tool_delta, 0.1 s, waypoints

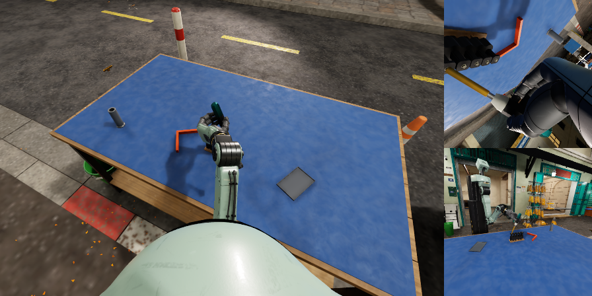R -9 544 553, 34 16 93, -88 42 24, 24, tips 17 30 149, 27 73 150, 5 73 149, -17 72 146. Base. Camera 762, 0 79 61, 100 0 0

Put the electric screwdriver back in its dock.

R501508502500502494485t504529492i500486496m500494498r501495498 B500500500
